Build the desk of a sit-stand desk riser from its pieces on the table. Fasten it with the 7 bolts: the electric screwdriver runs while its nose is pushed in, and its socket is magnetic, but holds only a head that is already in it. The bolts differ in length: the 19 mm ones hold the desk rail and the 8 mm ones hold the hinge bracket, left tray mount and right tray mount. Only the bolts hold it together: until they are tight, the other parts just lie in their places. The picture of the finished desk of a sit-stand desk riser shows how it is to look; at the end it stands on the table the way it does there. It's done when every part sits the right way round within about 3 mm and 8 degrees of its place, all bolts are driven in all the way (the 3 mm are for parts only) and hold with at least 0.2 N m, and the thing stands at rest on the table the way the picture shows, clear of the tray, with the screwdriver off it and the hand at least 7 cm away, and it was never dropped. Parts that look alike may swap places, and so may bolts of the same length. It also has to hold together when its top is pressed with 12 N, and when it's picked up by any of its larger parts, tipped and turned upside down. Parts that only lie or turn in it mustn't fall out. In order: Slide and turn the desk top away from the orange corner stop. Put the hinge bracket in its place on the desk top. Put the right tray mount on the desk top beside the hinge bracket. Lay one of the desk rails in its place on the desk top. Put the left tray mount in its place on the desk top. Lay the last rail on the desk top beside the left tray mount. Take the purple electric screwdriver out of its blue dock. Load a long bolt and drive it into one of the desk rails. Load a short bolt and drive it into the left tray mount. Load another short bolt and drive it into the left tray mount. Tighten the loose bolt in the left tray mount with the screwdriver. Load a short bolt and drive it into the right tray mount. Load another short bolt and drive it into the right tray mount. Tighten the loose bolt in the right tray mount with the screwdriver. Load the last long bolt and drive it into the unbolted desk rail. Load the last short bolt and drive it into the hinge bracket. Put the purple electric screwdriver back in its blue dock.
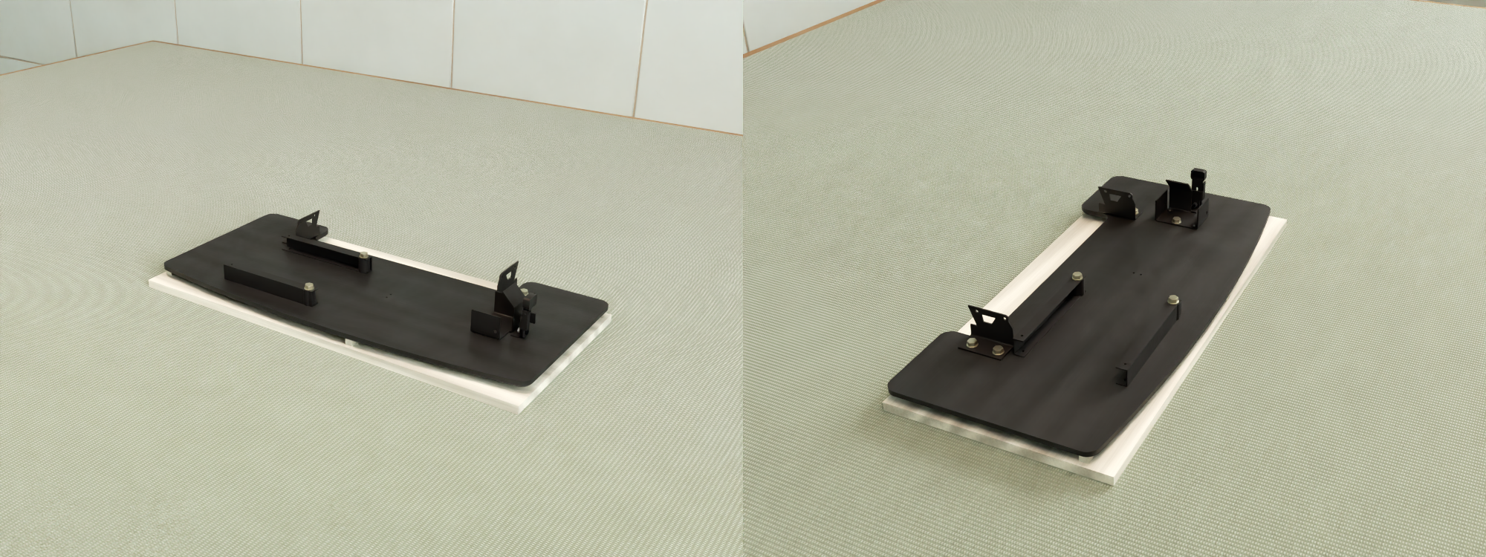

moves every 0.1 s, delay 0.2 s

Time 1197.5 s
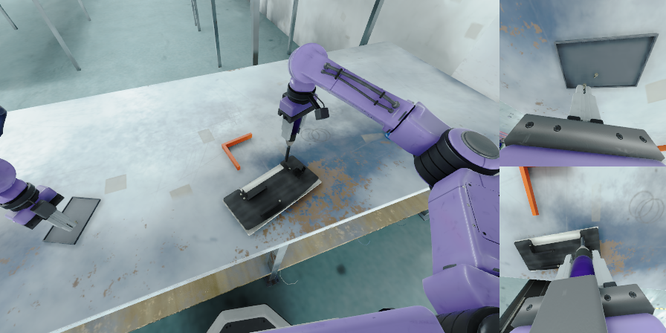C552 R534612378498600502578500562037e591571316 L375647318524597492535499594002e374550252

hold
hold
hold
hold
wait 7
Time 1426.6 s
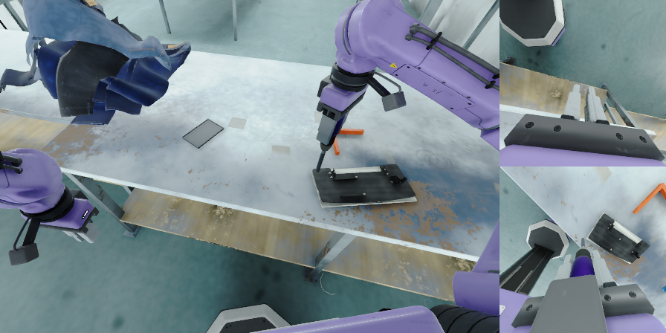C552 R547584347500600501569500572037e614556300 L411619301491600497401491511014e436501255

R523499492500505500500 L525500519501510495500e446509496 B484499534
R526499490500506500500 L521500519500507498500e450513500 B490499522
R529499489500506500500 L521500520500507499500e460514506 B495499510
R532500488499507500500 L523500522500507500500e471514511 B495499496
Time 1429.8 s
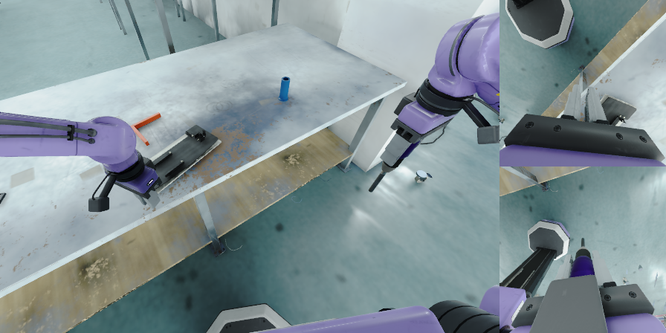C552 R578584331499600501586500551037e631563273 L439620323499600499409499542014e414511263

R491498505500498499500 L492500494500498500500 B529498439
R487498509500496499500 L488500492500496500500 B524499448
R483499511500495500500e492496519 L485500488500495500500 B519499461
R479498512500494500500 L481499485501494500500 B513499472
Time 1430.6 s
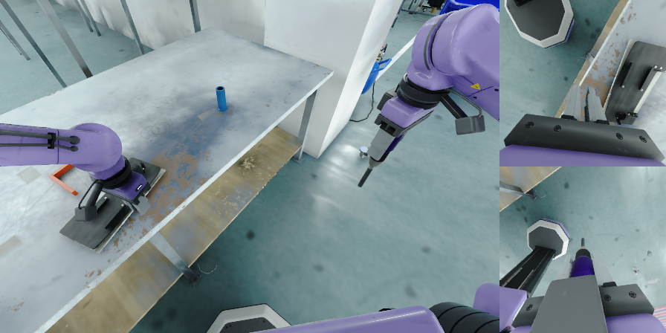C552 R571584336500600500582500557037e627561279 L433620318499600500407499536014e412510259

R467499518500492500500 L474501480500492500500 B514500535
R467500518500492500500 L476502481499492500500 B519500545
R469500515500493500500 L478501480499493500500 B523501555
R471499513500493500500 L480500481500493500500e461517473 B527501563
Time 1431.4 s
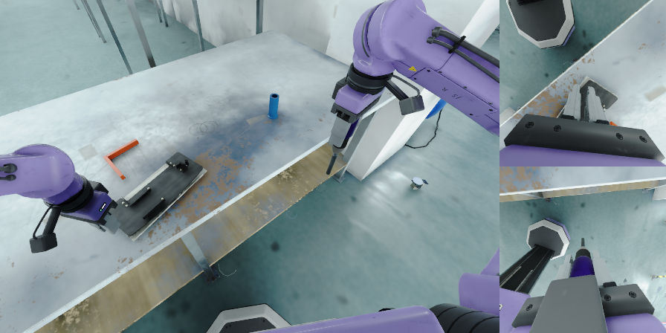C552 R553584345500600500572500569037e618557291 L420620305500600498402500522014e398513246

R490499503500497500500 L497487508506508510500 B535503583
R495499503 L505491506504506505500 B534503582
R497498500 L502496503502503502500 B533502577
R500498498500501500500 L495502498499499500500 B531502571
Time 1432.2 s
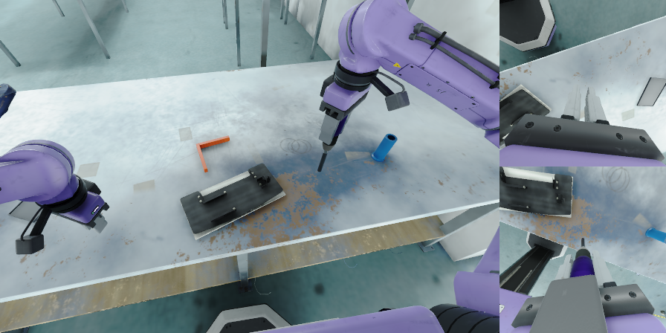C552 R548584347500600500570500572037e613556299 L415616305484599502406484529014e383528239

R524499489500505500500 L526505514501500490500e549454525 B512501527
R526499488500506500500 L522500517501504496500e554456529 B507500517
R529498487500506501500 L521499519501506499500e549467529
R527498486500506500500 L521499517501506499500e540478526
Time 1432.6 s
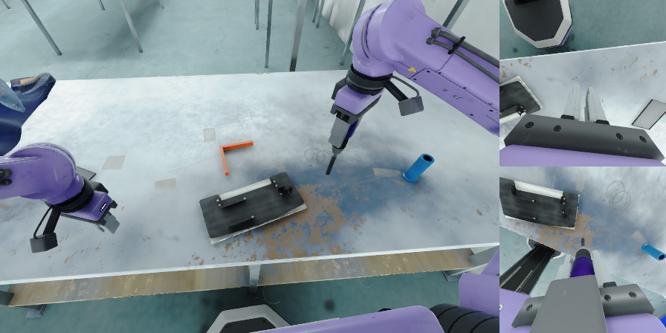C552 R555584344500600500573500568037e617557294 L421620306498600499403499522014e390520243

R522498488500505500500 L517499514501506500500e532486521
R514499492500504500500 L512500510e523490514
R508499496 Le516493508
R504499498 L503500503e517492505
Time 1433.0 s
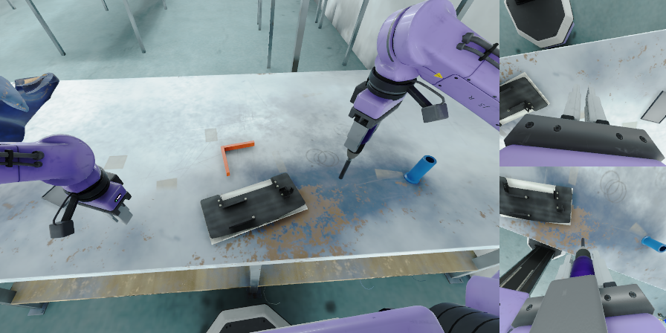C552 R562584341500600501577500563037e621558289 L426620312498600499404499528014e403512252

hold
hold
hold
L500500500
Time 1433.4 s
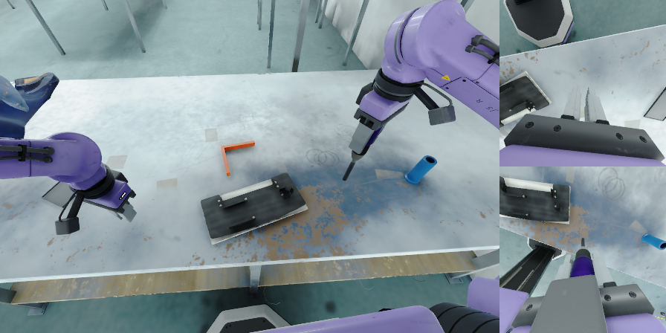C552 R564584340499600500578500562037e623559287 L427620313498600500405499530014e408509254

hold
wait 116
R506498501
R514498504
R528497509
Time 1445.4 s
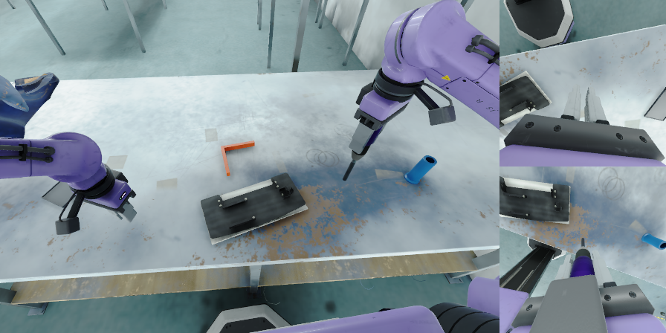C552 R564584340499600501578500562037e623559287 L428620313499600500404499530014e409509254

R541497513
R553496517501500500500
R560496519
R564495520
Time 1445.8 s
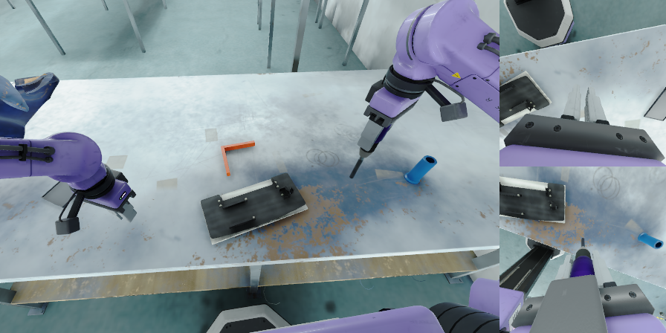C552 R571584342499600500578500562037e625560285 L428620313499600500404499530014e409509254

R566495520501500500500
R566494521
R566494522e502505498
R565495522501500500500
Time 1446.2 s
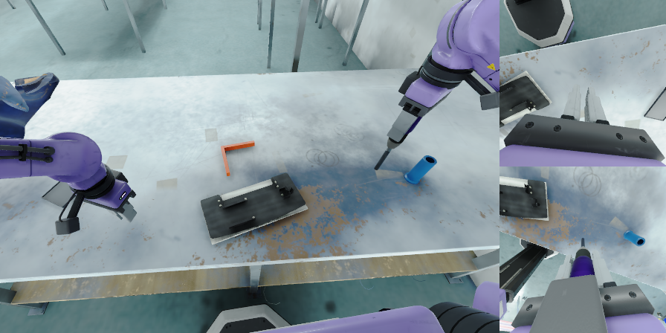C552 R590583348499600501578500562037e627561280 L428620313499600500404499530014e409509254

R564497522
R564498522
R565498522
R566497522502501499500
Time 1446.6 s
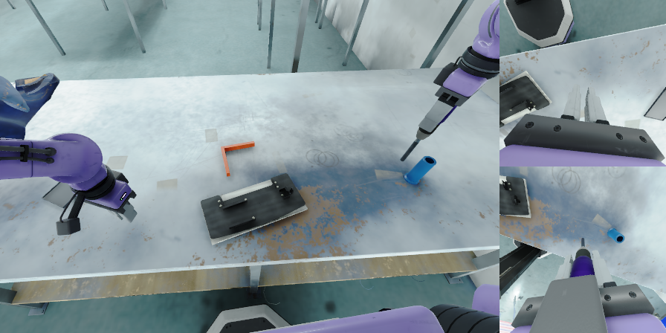C552 R610582355498600501578501562037e628563280 L427621313499600500405499530014e409509254

R565497522
R558502519
R547511515501500500500
R532519510
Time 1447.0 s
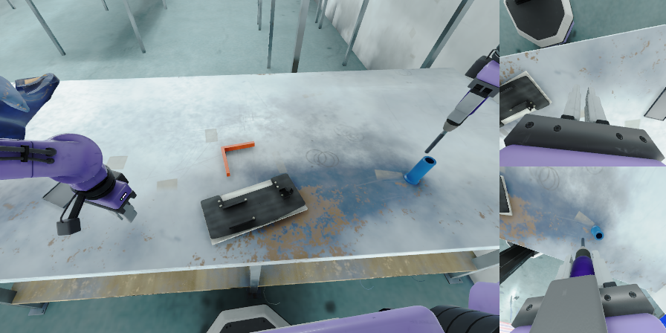C552 R628582362498600502578501562037e625562284 L428621313499600500405499530014e409509254

R517522506
R507519503501500499500
hold
hold
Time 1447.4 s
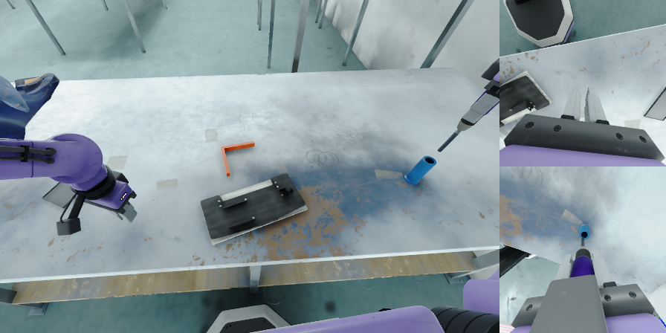C552 R642585366497600502579501562037e622562289 L427621313499600500405499530014e409509254

hold
hold
hold
hold
hold
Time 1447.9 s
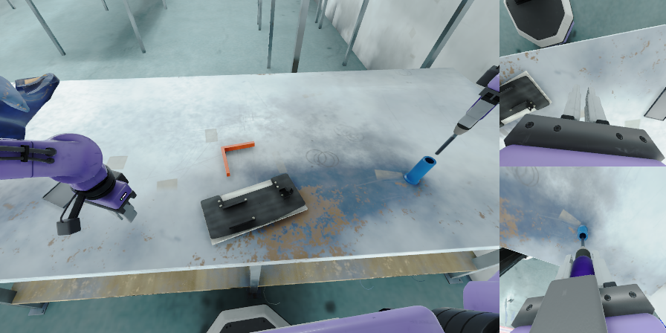C552 R643590367498600503579500562037e623563288 L428621313499600500405499530014e409509254

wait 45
R499504499
R498511499
R499522499
R499532498
R500540498
R500544499
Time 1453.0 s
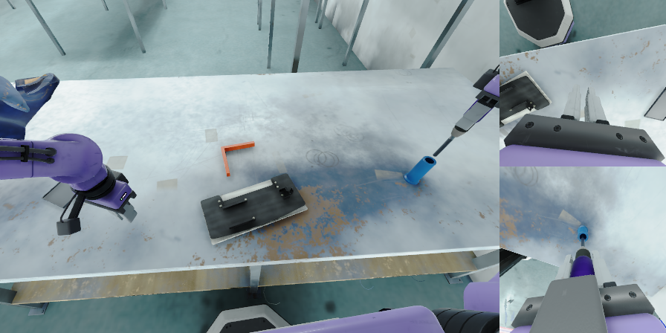C552 R643593367498600503579499562037e624564287 L428621313499600500405499530014e409509254

R501545500
R501545500
R500539500
R500531500
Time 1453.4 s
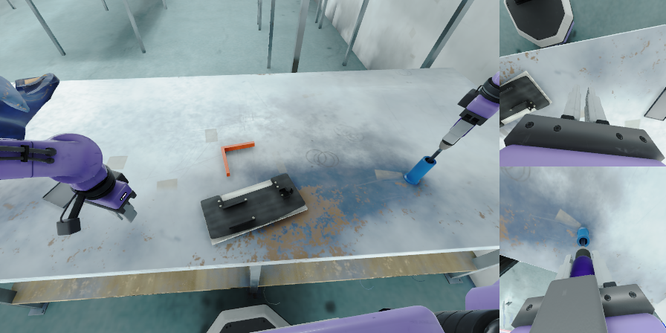C552 R643606367498600503579500562037e626568284 L427621313499600500405499530014e409509254

R500520500
hold
hold
R499500499
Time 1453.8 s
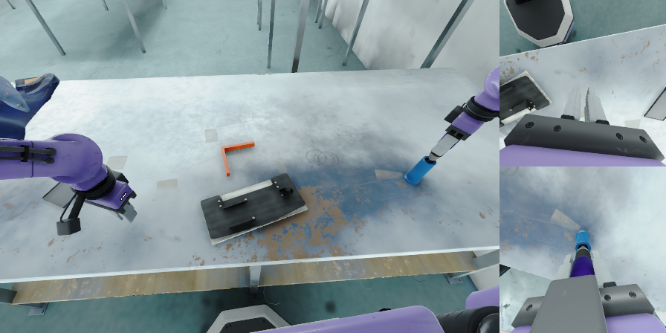C552 R643617367498600503578500562037e626570283 L427621313499600500405499530014e409509254

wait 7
R500499500
R500501500
R499504500
R499506500
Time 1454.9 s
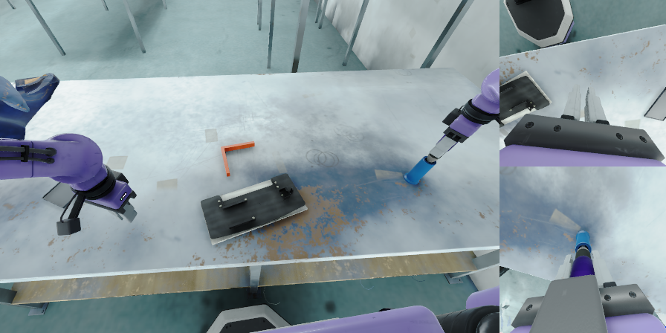C552 R643619367498600503578500562037e627571283 L428621313499600500405499530014e409509254

R499507499
R500507499
R500506499e500505500
R499507500
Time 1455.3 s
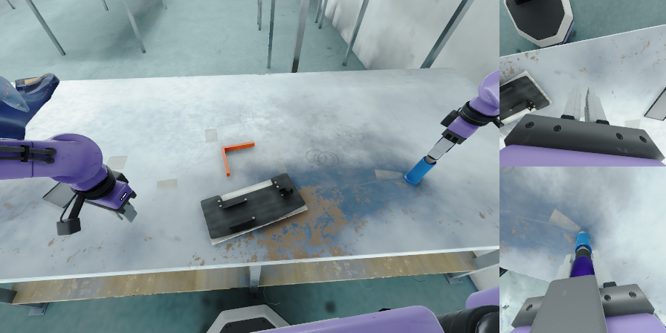C552 R643620367498600503578500562037e627571283 L428621313499600500405499530014e409509254

R499498500500500500500 Le500500500
hold
hold
hold
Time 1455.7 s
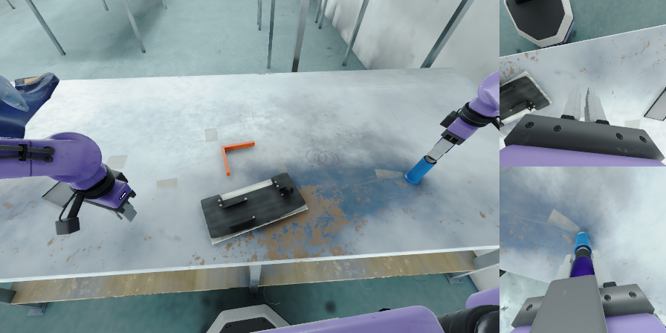C552 R644621367499600504579499562037e627571283 L428620313499600500404499530014e409509254

hold
hold
hold
hold
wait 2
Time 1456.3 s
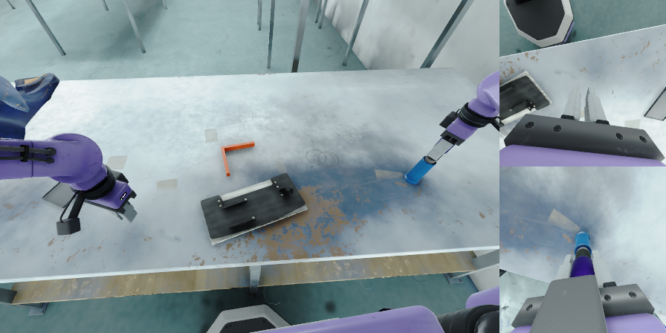C552 R643621367499600503579499562037e627571283 L427621313498600500405499530014e409509254

hold
R499500499500500500523
hold
hold
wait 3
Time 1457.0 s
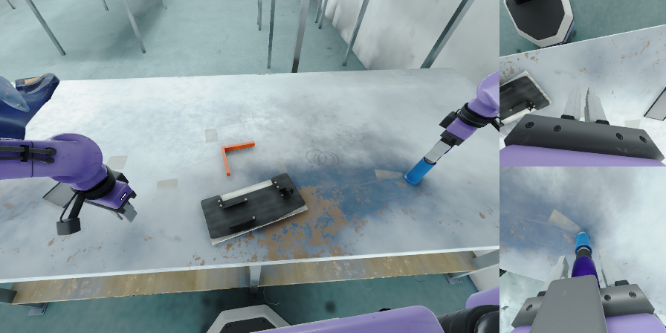C552 R643621367499600503578499562060e627571283 L428621313499600500405499530014e409509254

hold
hold
R500497500
R500490500
R500481500
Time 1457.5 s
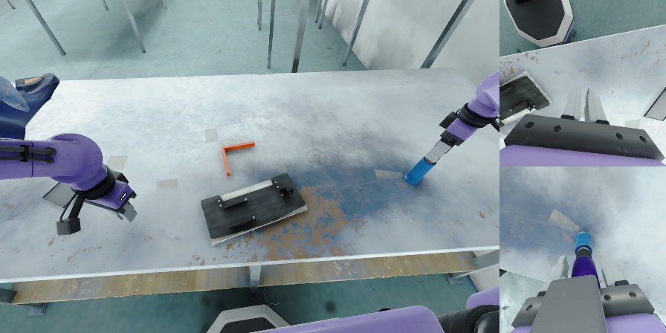C552 R643621367499600503579499562060e627571283 L428621313499600500405499530014e409509254

R500469500
R500459500
R499452500
R499449500
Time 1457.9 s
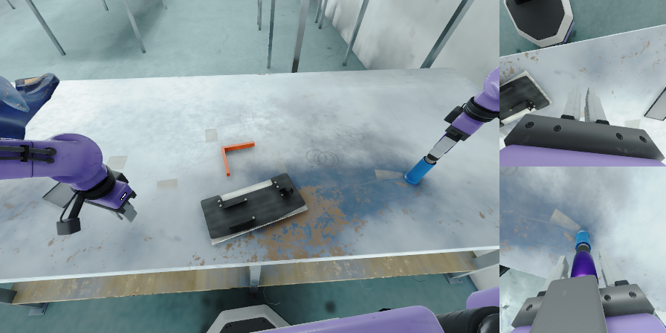C552 R643615367499600503579499562060e627570283 L428621313499600500404499530014e409509254

R499450500
R500455500
R500464500
R500474500
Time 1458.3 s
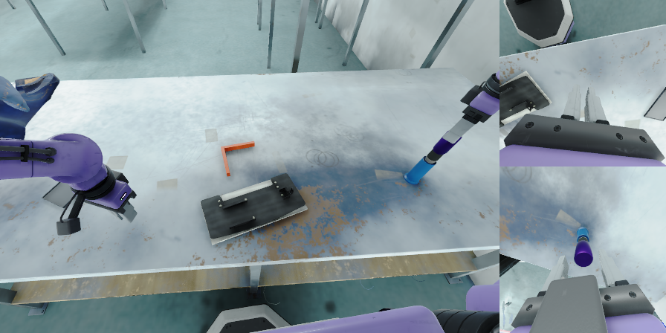C552 R643600367499600503579499562060e626566285 L428621313499600500405499530014e409509254

R500485500
hold
hold
hold
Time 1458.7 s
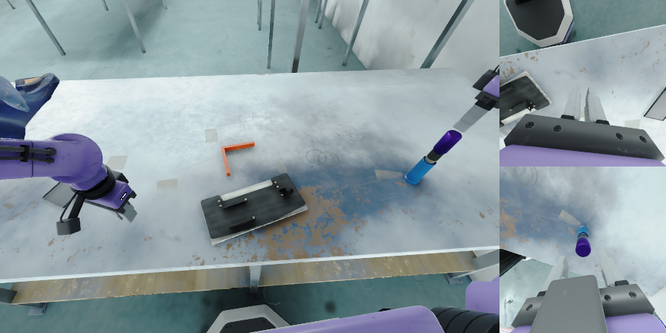C552 R643592367499600503579499562060e624563287 L428621313499600500405499530014e409509254

hold
hold
hold
hold
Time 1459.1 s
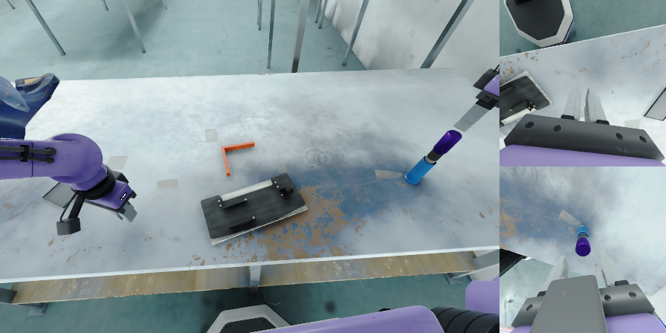C552 R643591367499600503579499562060e624563287 L428621313499600500405499530014e409509254

hold
hold
hold
hold
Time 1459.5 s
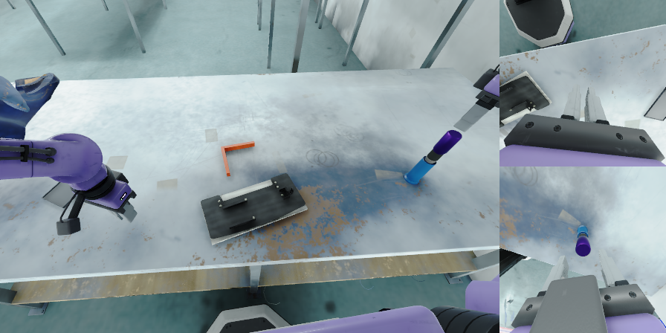C552 R643591367499600503579499562060e624563287 L428621313499600500405499530014e409509254

done
